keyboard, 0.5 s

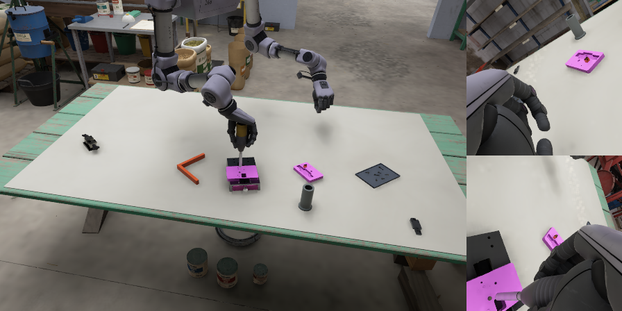R 36 652 996, 4 95 -30, 83 14 53, 26, tips 15 26 124, 22 67 126, 5 67 125, -12 59 122, -31 61 109. L 388 706 1336, 2 98 -17, -16 17 97, 1, tips 15 -35 108, 22 -58 110, 5 -44 74, -11 -40 66, -27 -38 59. Base. Camera 827, 1 58 82, 100 -1 0

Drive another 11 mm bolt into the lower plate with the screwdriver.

R> r15 e1 x15 thumb 0 -1 1 middle 0 -2 -2
